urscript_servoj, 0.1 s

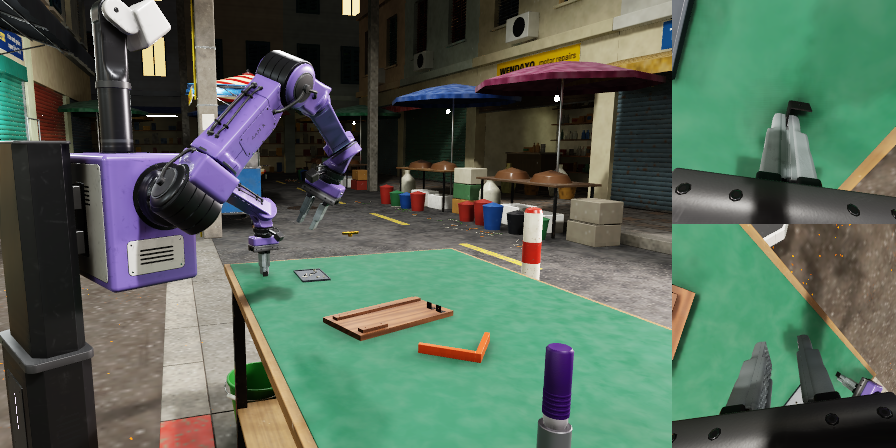R joints 143 10 25 88 27 -78 8, 498 -67 1009, -22 40 -89, -43 78 45, 28. L joints 96 7 -13 34 34 -74 86, 661 358 774, 0 0 -100, -99 17 0, 1. Torso joints 696. Base. Camera -356 -1067 1203, 68 71 -15, 72 -69 0
servoj([2.5013, 0.1665, 0.4350, 1.5426, 0.4709, -1.3600, 0.1314]) # right
rq_move(179) # right
servoj([1.6693, 0.1198, -0.2247, 0.5891, 0.5959, -1.2871, 1.5079]) # left
rq_move(253) # left
set_torso([0.696])
set_base([0.000, 0.000, 0.0000])

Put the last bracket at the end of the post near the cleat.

servoj([2.4906, 0.1401, 0.4519, 1.5393, 0.4747, -1.3363, 0.1385]) # right
servoj([1.7097, 0.1125, -0.2287, 0.6390, 0.5915, -1.2762, 1.5006]) # left
rq_move(255) # left
set_base([0.000, 0.000, -0.0003])
